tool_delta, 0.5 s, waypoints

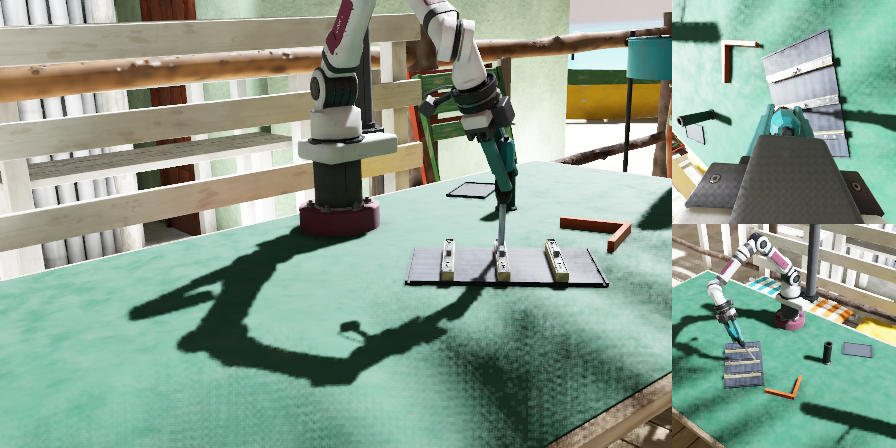R 263 236 1106, 38 89 26, -45 43 -78, 27. Camera 396, -1 26 96, 100 5 0

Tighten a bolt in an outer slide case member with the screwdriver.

R500500501499501500474
